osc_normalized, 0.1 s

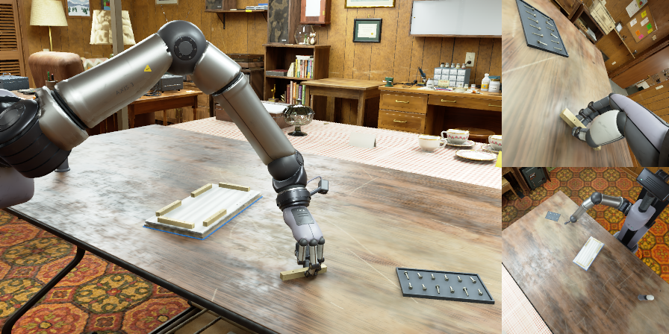R 401 -485 13, 0 0 -100, -55 -84 0, 7, tips 12 28 104, 20 47 106, 5 48 105, -8 34 53. Base. Camera -300 -896 438, 76 59 -27, 62 -78 1

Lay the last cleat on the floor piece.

[0.000, 0.000, 0.000, 0.000, 0.000, 0.000, 1.00, 0.000, 0.000, 0.000, 0.000, 0.000, 0.000, 0.000, 0.000, 0.000, 0.000, 0.000, 0.000, 0.000, 0.000, 0.000]
